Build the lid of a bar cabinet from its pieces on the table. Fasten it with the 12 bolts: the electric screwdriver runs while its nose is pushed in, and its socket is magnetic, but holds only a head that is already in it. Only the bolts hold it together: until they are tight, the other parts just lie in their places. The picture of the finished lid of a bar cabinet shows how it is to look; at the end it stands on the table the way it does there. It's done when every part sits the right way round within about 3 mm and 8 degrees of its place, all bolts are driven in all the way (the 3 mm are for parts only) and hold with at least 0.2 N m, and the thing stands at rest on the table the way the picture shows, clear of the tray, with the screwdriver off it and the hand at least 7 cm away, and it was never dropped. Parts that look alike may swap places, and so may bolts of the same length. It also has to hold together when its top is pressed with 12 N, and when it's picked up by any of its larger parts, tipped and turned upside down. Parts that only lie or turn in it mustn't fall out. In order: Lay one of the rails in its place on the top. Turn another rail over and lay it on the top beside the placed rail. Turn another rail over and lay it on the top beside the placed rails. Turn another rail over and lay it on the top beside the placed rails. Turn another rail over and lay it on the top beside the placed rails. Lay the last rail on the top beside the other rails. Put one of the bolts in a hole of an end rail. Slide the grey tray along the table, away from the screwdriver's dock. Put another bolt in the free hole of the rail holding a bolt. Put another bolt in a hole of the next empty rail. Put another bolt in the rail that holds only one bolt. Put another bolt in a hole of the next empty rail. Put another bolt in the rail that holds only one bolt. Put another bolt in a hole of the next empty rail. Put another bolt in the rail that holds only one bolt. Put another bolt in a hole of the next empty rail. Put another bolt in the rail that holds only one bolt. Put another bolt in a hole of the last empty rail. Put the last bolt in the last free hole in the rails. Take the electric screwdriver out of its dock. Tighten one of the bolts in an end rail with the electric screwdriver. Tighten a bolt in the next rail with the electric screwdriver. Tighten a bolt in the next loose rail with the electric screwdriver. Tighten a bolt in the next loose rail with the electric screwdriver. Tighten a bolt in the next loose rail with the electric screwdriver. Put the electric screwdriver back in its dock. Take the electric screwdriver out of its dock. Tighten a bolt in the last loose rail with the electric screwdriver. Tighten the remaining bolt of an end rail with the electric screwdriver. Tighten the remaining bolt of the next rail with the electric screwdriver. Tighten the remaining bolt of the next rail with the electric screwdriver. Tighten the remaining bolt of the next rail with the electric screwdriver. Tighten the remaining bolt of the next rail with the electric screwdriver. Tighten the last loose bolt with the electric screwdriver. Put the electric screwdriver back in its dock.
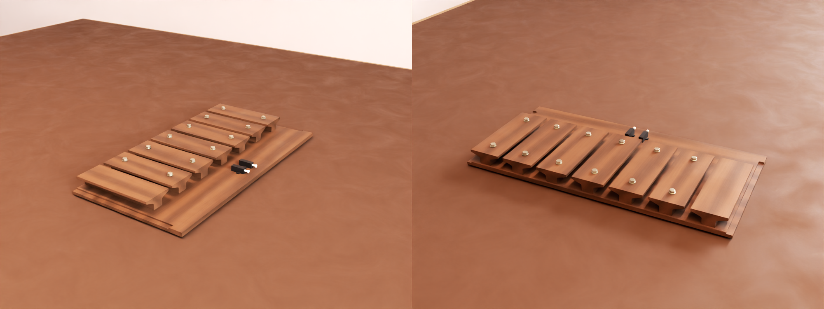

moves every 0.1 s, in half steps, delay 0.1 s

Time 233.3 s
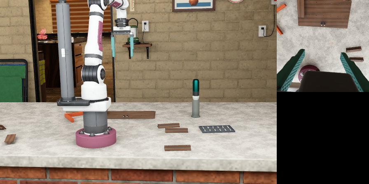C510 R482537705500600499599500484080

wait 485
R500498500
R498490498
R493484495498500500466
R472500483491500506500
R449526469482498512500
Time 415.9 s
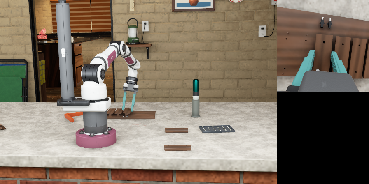C510 R481614736483596476402486512043

hold
hold
R500488498
R501472496502498502482
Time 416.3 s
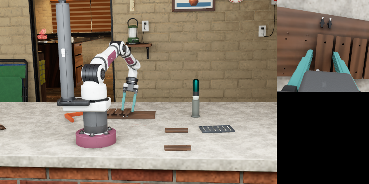C510 R481614736483596476402486512044

R511464482505492507500
R525466462507486513500
R539472448510480518500
R541478441512476522500
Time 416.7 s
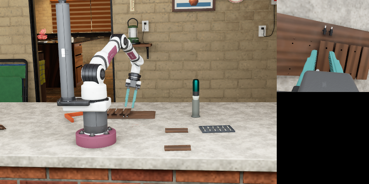C510 R486606729477595480403477502026

R543482441515474524500
R543486441515472524500
R541490439516472521500
R539492437516474521500
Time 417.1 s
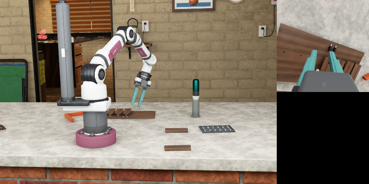C510 R494603716465593486409463480026

R539492439516474521500
R539492441518474519500
R541494441518474517500
R543496439520474517500
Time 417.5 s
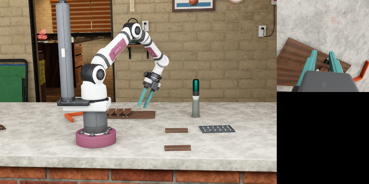C510 R503601703454589492421455459026

R543498439520474518500
R543498441520474517500
R543500441521474514500
R543502441521474514500
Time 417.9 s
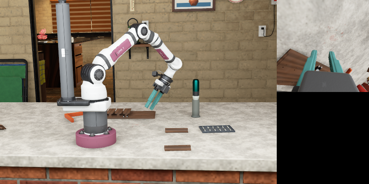C510 R512600690445583496436455438026

R541504441523474514500
R539504441523474512500
R539504441523472512500
R541504439524472509500
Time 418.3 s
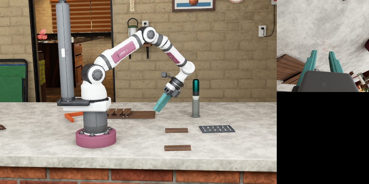C510 R520601677437578500453462420026

R543506437524474509500
R542508435524474509500
R542510435524474508500
R541510437525474505500
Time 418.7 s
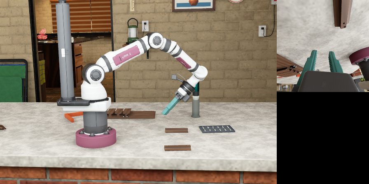C510 R528602665433574502469475408026

R539510441525474505500
R538512446523476504500
R530516455519480502500
R520522468513484502500
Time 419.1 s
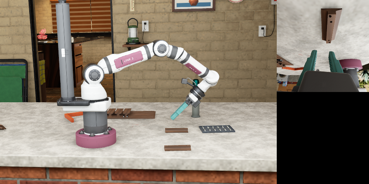C510 R537605652429571504488493401026

R513524483506490501500
R507520495
R504514499
hold
